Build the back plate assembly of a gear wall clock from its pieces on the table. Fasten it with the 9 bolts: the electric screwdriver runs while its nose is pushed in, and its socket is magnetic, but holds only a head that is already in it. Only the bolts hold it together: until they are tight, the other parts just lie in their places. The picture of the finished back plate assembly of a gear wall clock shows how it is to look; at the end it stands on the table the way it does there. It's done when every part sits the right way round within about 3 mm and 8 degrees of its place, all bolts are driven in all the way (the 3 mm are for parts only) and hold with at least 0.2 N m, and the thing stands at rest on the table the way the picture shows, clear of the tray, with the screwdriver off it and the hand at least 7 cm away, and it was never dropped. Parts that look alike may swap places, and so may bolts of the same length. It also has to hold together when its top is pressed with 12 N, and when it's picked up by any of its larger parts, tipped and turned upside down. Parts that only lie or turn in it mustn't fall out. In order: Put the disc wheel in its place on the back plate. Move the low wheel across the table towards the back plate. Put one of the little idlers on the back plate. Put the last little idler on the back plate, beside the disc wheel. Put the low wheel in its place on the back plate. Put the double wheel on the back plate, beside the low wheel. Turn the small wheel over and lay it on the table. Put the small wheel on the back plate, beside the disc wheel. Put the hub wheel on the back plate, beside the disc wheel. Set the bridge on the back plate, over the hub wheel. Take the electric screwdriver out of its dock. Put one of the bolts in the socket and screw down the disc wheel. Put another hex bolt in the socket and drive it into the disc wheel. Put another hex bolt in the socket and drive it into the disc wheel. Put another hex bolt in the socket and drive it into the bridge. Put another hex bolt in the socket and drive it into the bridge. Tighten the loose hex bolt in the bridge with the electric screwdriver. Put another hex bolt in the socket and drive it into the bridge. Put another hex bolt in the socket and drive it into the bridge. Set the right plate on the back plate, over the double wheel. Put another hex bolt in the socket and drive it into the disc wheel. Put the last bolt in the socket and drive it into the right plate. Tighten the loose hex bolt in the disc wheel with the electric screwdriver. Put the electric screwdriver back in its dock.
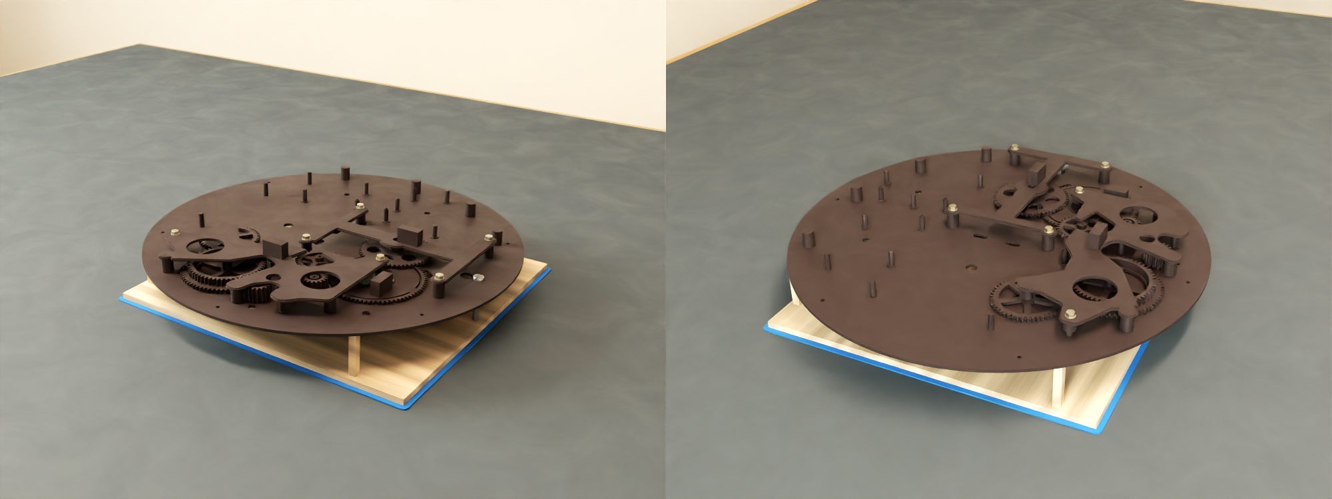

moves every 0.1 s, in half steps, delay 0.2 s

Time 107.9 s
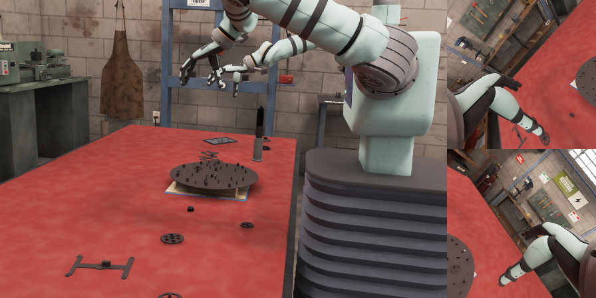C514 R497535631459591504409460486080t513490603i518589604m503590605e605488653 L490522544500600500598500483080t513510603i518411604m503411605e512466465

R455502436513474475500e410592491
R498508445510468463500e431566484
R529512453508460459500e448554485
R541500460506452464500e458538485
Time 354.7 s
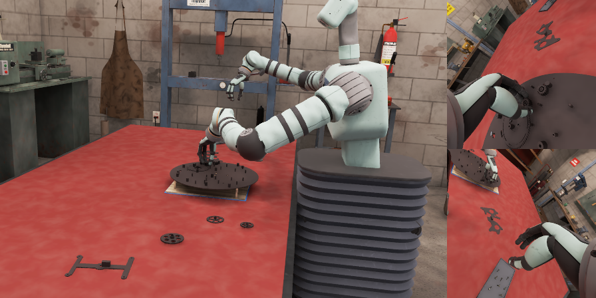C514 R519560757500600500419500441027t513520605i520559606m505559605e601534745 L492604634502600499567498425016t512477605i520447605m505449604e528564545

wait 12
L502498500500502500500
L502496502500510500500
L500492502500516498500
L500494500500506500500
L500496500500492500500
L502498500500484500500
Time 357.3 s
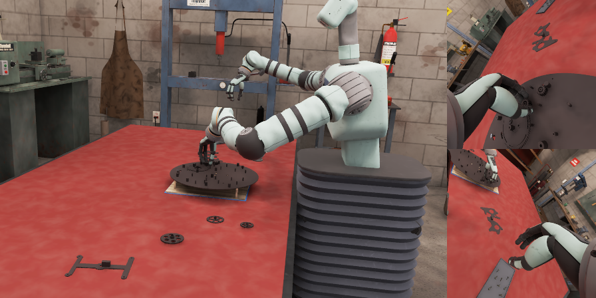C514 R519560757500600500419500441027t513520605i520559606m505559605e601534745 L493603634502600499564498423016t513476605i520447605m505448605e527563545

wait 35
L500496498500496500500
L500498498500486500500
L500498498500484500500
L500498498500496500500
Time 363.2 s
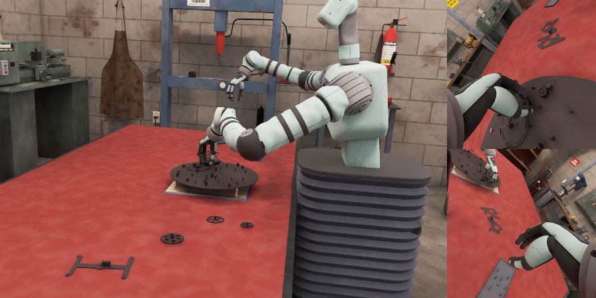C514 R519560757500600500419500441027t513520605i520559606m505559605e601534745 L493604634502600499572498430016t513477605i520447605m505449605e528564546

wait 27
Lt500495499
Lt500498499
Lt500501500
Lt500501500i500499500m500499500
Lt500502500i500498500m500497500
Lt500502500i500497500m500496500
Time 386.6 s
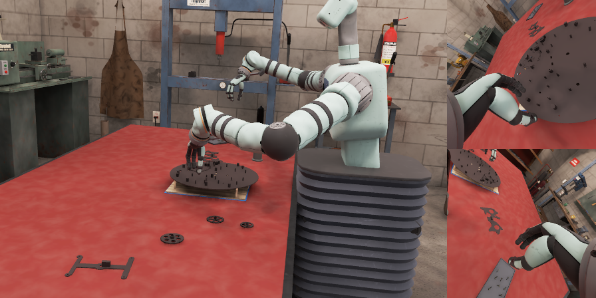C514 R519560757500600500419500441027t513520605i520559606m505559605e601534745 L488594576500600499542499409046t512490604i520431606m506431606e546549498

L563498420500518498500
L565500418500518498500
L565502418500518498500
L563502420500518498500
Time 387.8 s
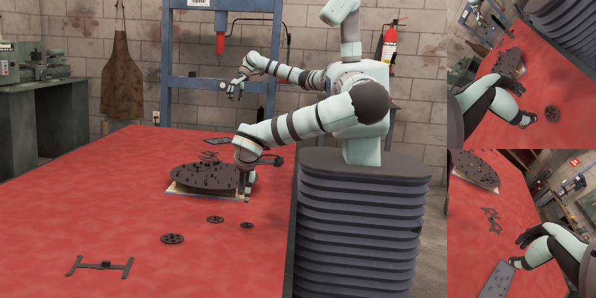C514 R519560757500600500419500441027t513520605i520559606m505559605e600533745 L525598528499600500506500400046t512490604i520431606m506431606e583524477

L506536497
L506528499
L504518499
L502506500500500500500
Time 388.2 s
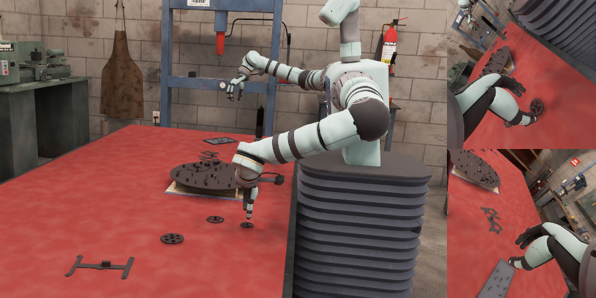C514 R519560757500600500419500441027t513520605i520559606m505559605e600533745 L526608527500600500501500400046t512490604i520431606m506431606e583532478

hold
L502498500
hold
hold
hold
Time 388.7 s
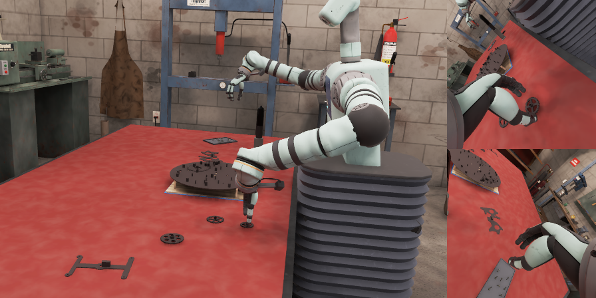C514 R519560757500600500419500441027t513520605i520559606m505559605e600533745 L526610527500600500501500400046t512490604i520431606m506431606e583533478

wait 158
L498494500t500496500i500503500m500504500
L486484504t500490500i500509500m500509500
L473476508t500487500i500512500m500513500
L456480517t500489500i500512500m500512500
L443486523t500496500i500507500m500506500
L437488523t500497500i500504500m500503500
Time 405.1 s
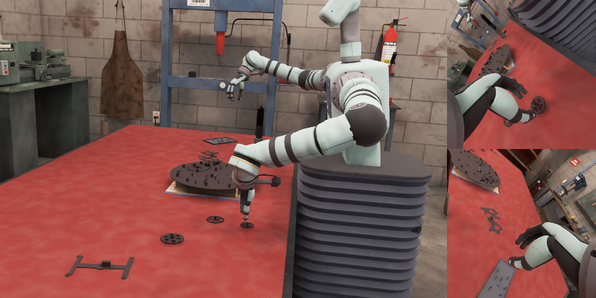C514 R519560757500600500419500442027t513520605i520559606m505559605e600533745 L522607528500600500501500400027t513481605i520441606m506441606e579535479

L440492521t500499499i500502499m500502499
L450502517500500502500t501493498i499505498m500505498
L464512513t501487496i499508498m499507497
L481518507t502483495i499508498m499508497
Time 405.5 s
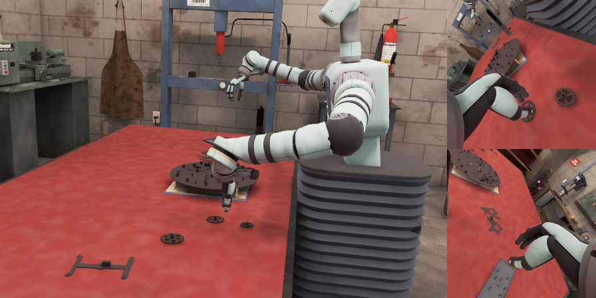C514 R518560757500600500419500441027t513520605i520559606m505559605e600533745 L508605533500600500501500400017t513476604i520447605m506447605e569543483

L494518501t501487496i499506498
L500510500t499509503i501494501m500494502
L502502500i501493502
hold
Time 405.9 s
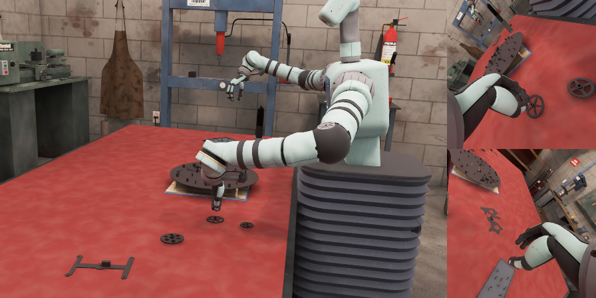C514 R519560757500600500419500441027t513520605i520559606m505559605e601533745 L504609535500600500501500400000t514462600i519454603m505455602e566547486

hold
hold
hold
hold
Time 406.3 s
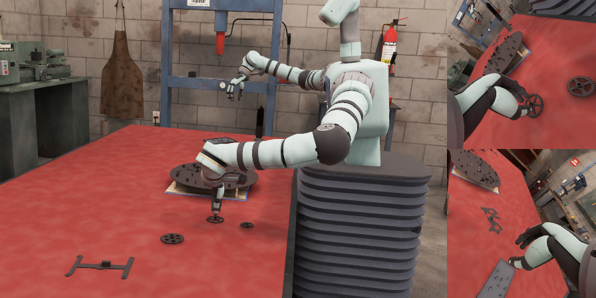C514 R519560757500600500419500441027t513520605i520559606m505559605e601533745 L504610535499600500501500400015t513475604i520447605m505447605e566547486

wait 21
L502504500
L500514502
L501520504
L503518504
L502510502
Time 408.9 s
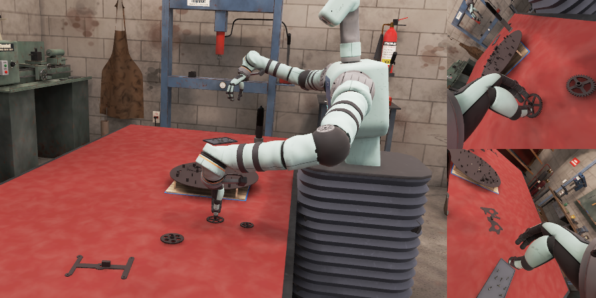C514 R519560757500600500419500441027t513520605i520559606m505559605e601533745 L504612535499600500501500400015t513475604i520447605m505447605e566549487

L502502500
hold
hold
L502498500
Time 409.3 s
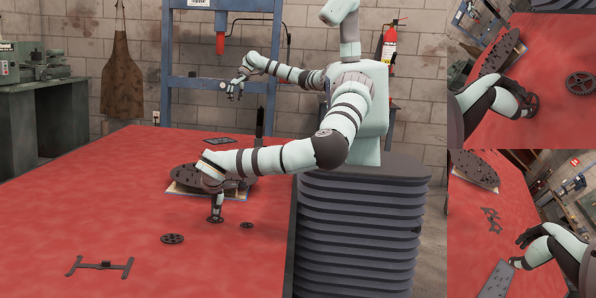C514 R519560757500600500419500441027t513520605i520559606m505559605e601533745 L504615535499600500501500400015t513475604i520447605m505447605e566550487

hold
hold
hold
Li500499500m501500501
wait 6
Lm500499500
Lt500496500i500504500m500505500
hold
Lt500496500i500505500m500505500
Lt500496500i500505500m500505500
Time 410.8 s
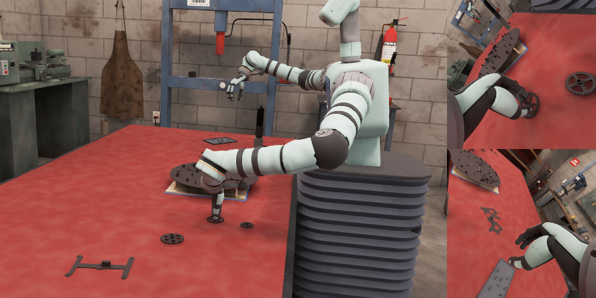C514 R519560757500600500419500441027t513520605i520559606m505559605e601533745 L504614536499600500501500400010t513472604i520449605m506451605e566550487

Lt500496500i500505500m500505500
Lt500501500i500505500m500505500
Lt500499499i499501499m500499499
Lm499499499
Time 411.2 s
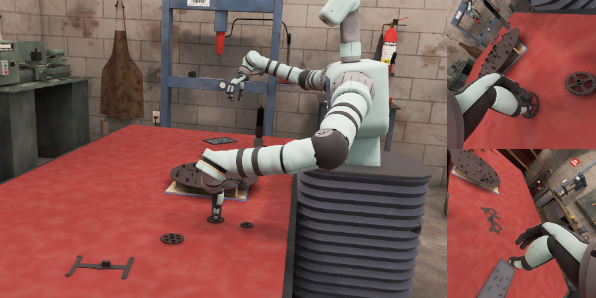C514 R519560757500600500419500441027t513520605i520559606m505559605e600533745 L504614536499600500501500400003t513471605i521454606m506456606e566550487

hold
Lt500497500i500501500m500501500
L502496500i500501500
L502494498
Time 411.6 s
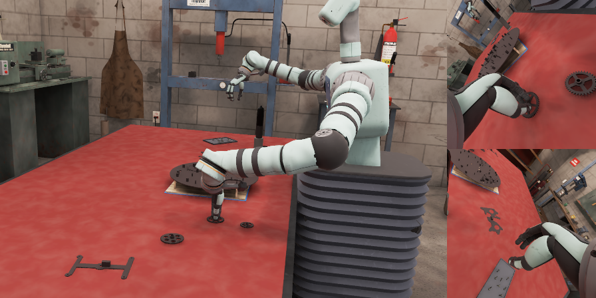C514 R519560757500600500419500441027t513520605i520559606m505559605e601533745 L504615535499600500501500400003t513470604i520454605m505455605e566550487

hold
hold
hold
hold
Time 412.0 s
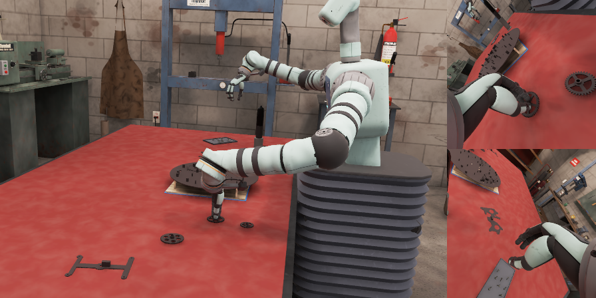C514 R519560757500600500419500441027t513520605i520559606m505559605e601533745 L504614535499600500501500400001t513469604i520455605m506455605e566550487

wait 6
L502492500
L500486500
L500482500
L502480498
L504480497
L502484500
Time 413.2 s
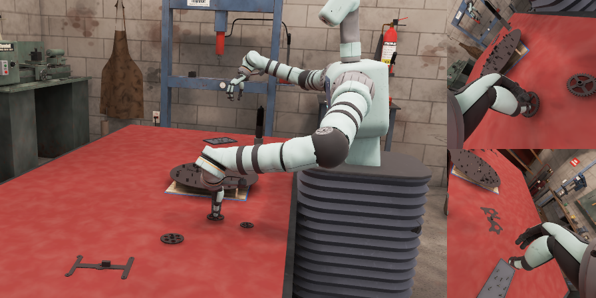C514 R519560757500600500419500441027t513520605i520559606m505559605e601533745 L503612535499600500501500400001t513469604i520455605m506455605e566548486

L502490502
hold
hold
hold
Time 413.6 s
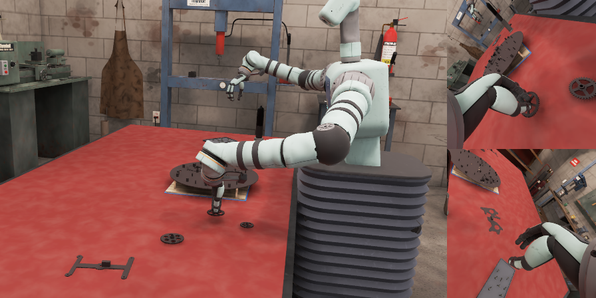C514 R519560757500600500419500441027t513520605i520559606m505559605e601533745 L504609535499600500501500400001t513469604i520455605m506455605e566547486

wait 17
L502496500
L502486500
L502474502
L500462502
L501454504500502500500
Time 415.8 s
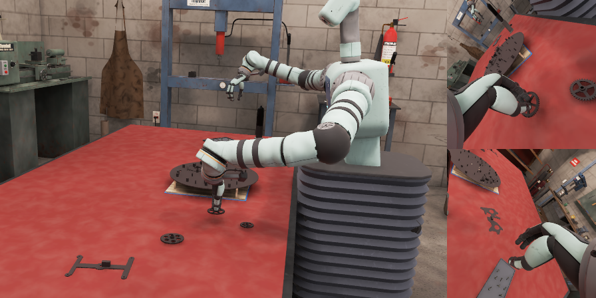C514 R519560757500600500419500441027t513520605i520559606m505559605e601533745 L504607536499600500501500400001t513469604i520455605m506455605e566545485

L501452510
L503456520500502500500
L507468535500502500500
L509480547502504500500
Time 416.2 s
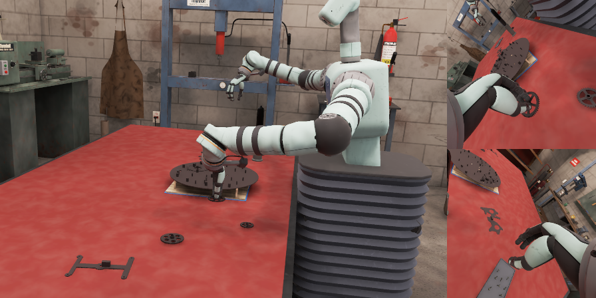C514 R519560757500600500419500442027t513520605i520559606m505559605e601533745 L504597538499600499500499400001t513469604i520455605m506455605e565540484

L512490551
L512496553500502500500
L512496551500502500500
L511496549
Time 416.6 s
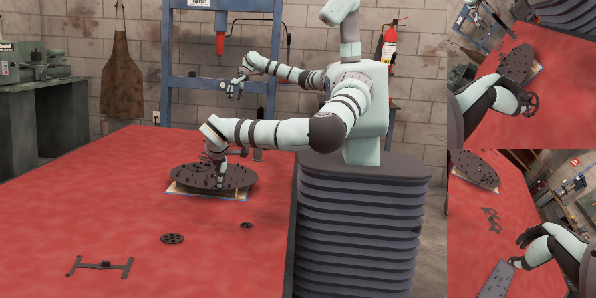C514 R519560757500600500419500441027t513520605i520559606m505559605e601533745 L506595550499600499498499400001t513469604i520455605m506455605e562541486

L511496547502502500500
L511496547502504500500
L511496547
L511496549500502500500
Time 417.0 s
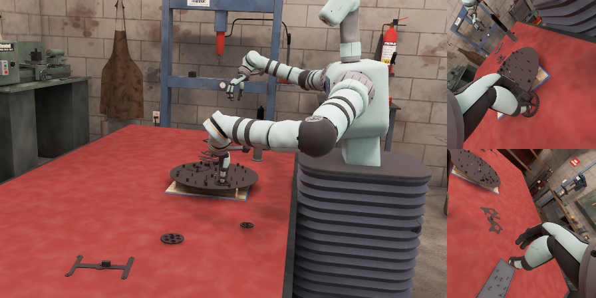C514 R519560757500600500419500441027t513520605i520559606m505559605e601533745 L508594560500600500496500400001t513469604i520455605m506455605e558544489

L512496551500502500500
L512498551500504500500
L510500551
L510498551502502500500
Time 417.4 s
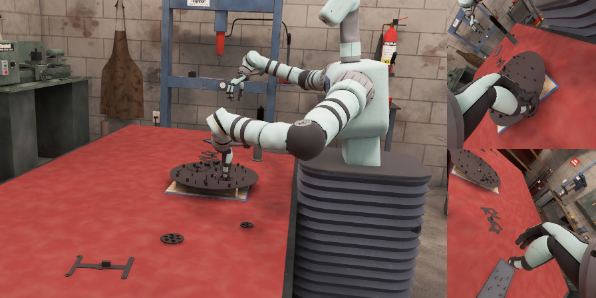C514 R519560757500600500419500441027t513520605i520559606m505559605e601533745 L510594572500600499494499400001t513469604i520455605m506455605e552548494

L514498551502502500500
L515498548
L515498548500502500500
L511496549500504500500
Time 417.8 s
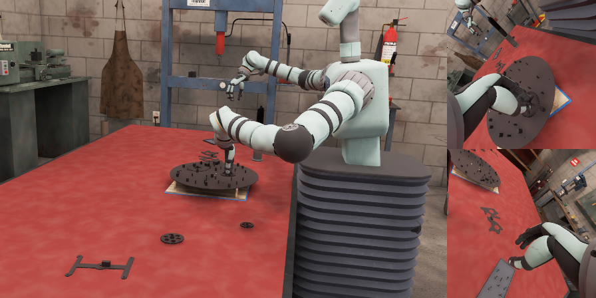C514 R519560757500600500419500441027t513520605i520559606m505559605e601533745 L512595584500600500493500400001t513469604i520455605m506455605e547551499

L509496547
L509496547502502500500
L509498547
L511498547502502502500
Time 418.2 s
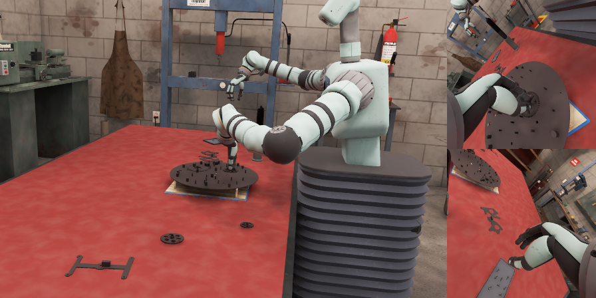C514 R519560757500600500419500442027t513520605i520559606m505559605e601533745 L514595595500600500490500400001t513469604i520455605m506455605e541554507

L511498549500504502500
L512496551
L512496551502502500500
L512498551502502500500
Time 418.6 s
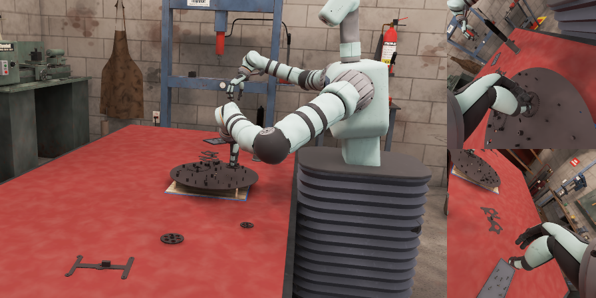C514 R519560757500600500419500441027t513520605i520559606m505559605e601533745 L516595606500600500488500401001t513469604i520455605m506455605e536557515

L509502547
L506504544500502500500
L507508535
L506514525
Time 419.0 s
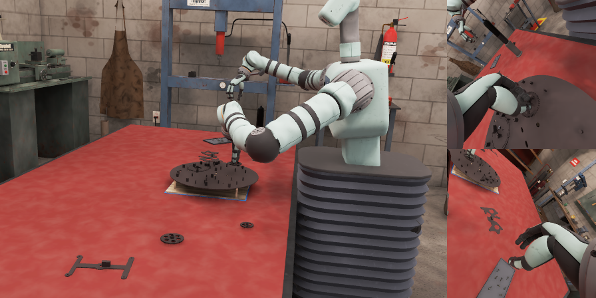C514 R519560757500600500419500441027t513520605i520559606m505559605e601533745 L518596617500600500487500401001t513469604i520455605m506455605e532559525

L504516514
L500512502
L502506498
hold
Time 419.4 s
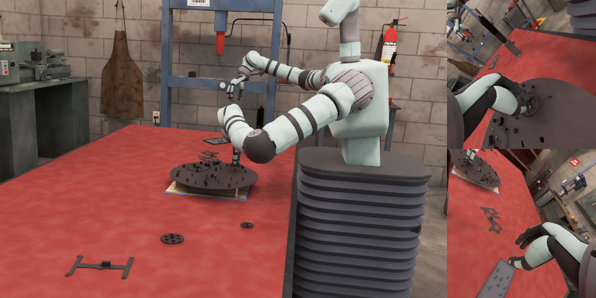C514 R519560757500600500419500441027t513520605i520559606m505559605e601533745 L518599621500600500487500401001t513469604i520455605m506456605e532561529

hold
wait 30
L504498497
L505502495502502498500
hold
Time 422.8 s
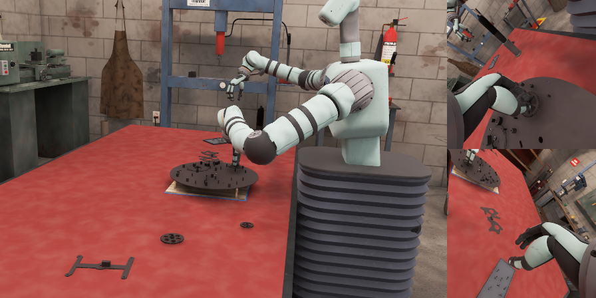C514 R519560757500600500419500441027t513520605i520559606m505559605e601533745 L518600621500600500487500401001t513469604i520455605m506456605e532562528

L501500496500500498500
L502498498
hold
hold
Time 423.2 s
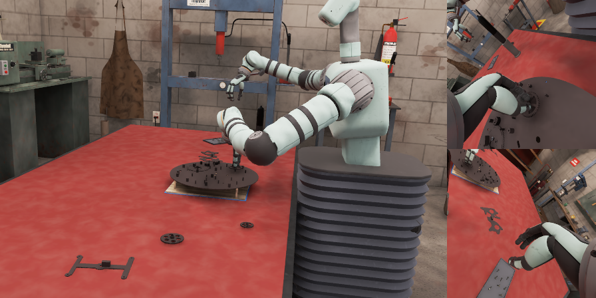C514 R519560757500600500419500441027t513520605i520559606m505559605e601533745 L519601621502600500486501401001t513469604i520455605m506456605e533562528

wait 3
L502498498
L502502500
hold
L502502500
hold
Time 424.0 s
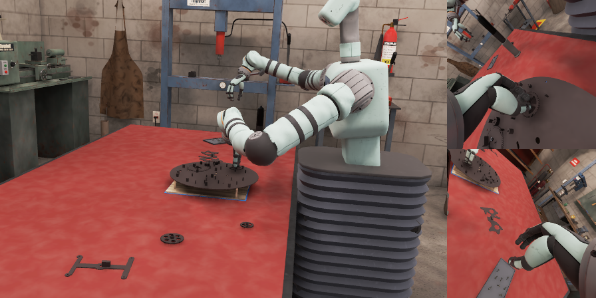C514 R519560757500600500419500441027t513520605i520559606m505559605e601533745 L519601621502600500486501401001t513469604i520455605m506456605e533562528

hold
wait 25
L499502496
L499504496
hold
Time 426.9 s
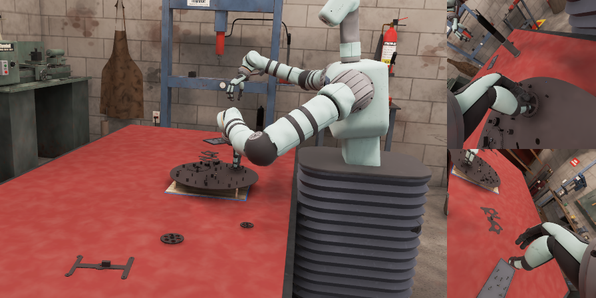C514 R519560757500600500419500441027t513520605i520559606m505559605e601533745 L519601621502600500486501401001t513469604i520455605m506456605e533562529

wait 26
L501504496
L501506494
hold
hold
L501508496500500500500
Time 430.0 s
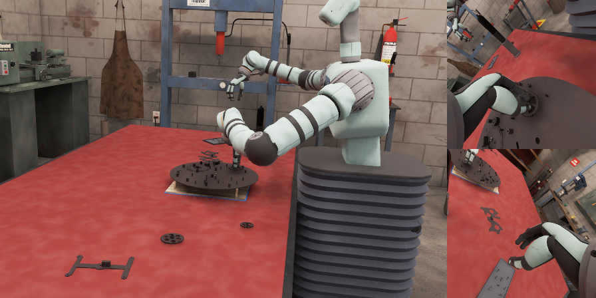C514 R519560757500600500419500441027t513520605i520559606m505559605e601533745 L519601621502600501486501401001t513469604i520455605m506456604e533562528

hold
Lm500499501
hold
hold
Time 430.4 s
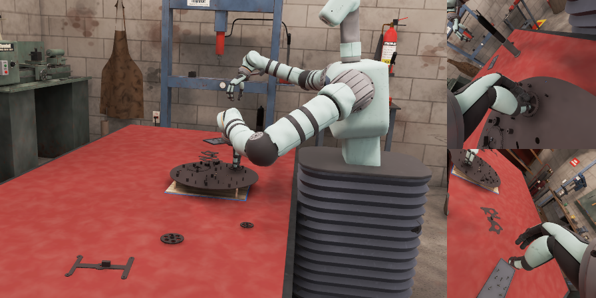C514 R519560757500600500419500441027t513520605i520559606m505559605e601533745 L519601621502600501486501401001t513469604i520455605m506456604e533563528

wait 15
Li500501500
hold
hold
hold
hold
hold
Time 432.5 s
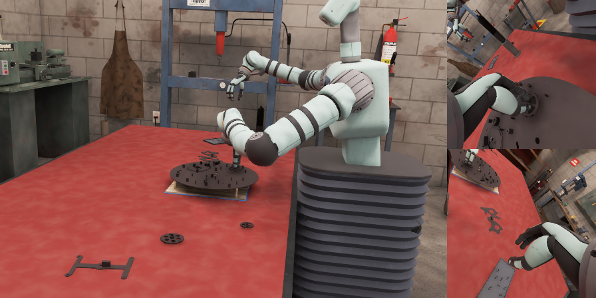C514 R519560757500600500419500441027t513520605i520559606m505559605e601533745 L519601621502600501486501401000t513469604i520455605m505456604e533563528

hold
L501506496
L501504496
L501500496498500498500
L503498495496500499500
L504496497
L504496497498500500500m500501500
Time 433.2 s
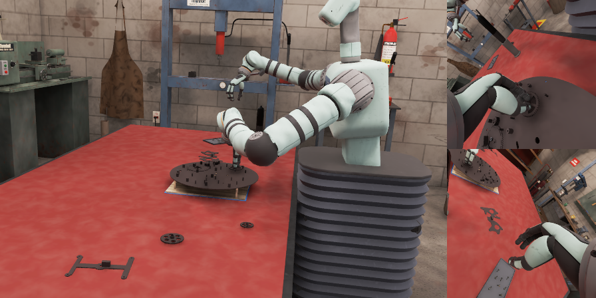C514 R519560757500600500419500441027t513520605i520559606m505559605e601533745 L519601621502600500486500401001t513469604i520455605m506456605e532562529

L504496497
hold
hold
hold
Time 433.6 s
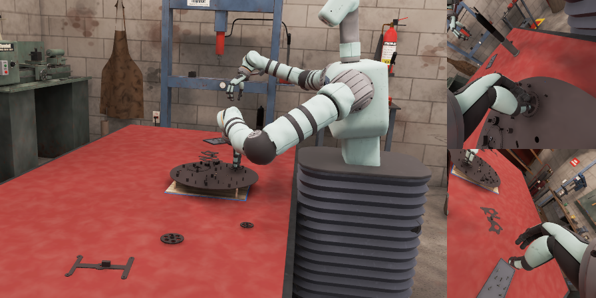C514 R519560757500600500419500441027t513520605i520559606m505559605e601533745 L519601621502600498486499401001t513469604i520455605m506456605e532561529

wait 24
L502496500
hold
hold
hold
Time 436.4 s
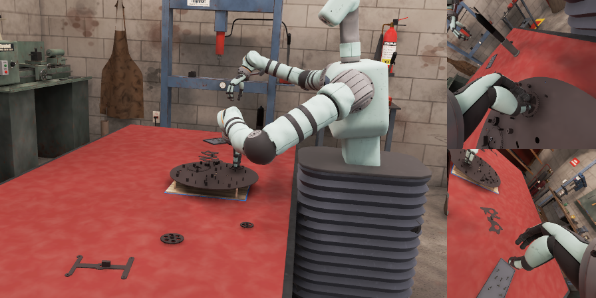C514 R519560757500600500419500441027t513520605i520559606m505559605e601533745 L519601621502600498486499401001t513469604i520455605m506456605e532561529

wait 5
L500498498
L498500500
L500502500
hold
L502500498
L502498498
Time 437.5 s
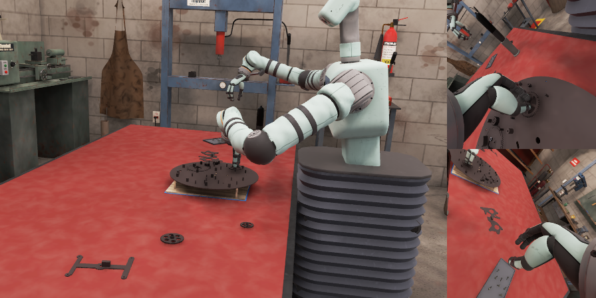C514 R519560757500600500419500441027t513520605i520559606m505559605e601533745 L519602621502600498486499401001t513469604i520455605m506456605e532562529

hold
hold
hold
hold
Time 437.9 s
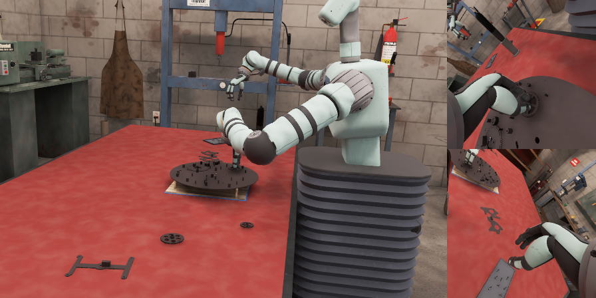C514 R519560757500600500419500441027t513520605i520559606m505559605e601533745 L519602621502600498486499401001t513469604i520455605m506456605e532562529

hold
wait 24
L502498498
L502500500
L502502500
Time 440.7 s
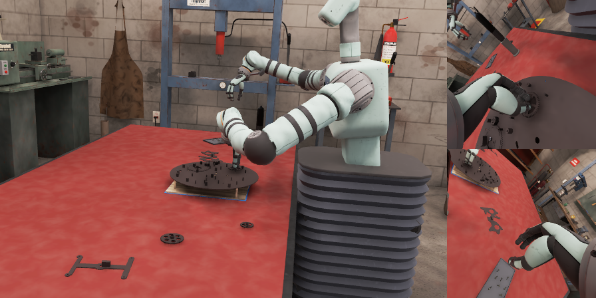C514 R519560757500600500419500441027t513520605i520559606m505559605e601533745 L518602621502600498486499401001t513469604i520455605m506456605e532562529

L502504500
hold
L502502498
L502504498
